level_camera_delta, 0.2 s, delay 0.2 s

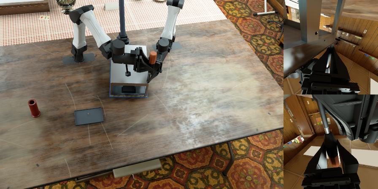R 144 1066 1043, 100 1 -3, 2 1 100, 36. L 145 1170 1045, -42 11 -90, 91 1 -42, 10. Camera 2071, 7 78 63, 100 -9 0

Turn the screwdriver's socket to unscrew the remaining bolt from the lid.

R500500500500500500490 L500500500500500500490
